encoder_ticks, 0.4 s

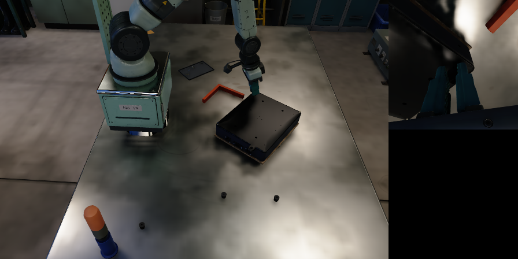R joints -18 45 -1 122 -2 -1 4, 434 101 92, 24 7 -97, -26 97 0, 14. Camera 266 -872 831, -5 70 -71, 100 7 -1
1846,2556,2039,3431,2022,2035,2099,14

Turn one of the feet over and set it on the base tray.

1843,2561,2037,3430,2023,2031,2100,11
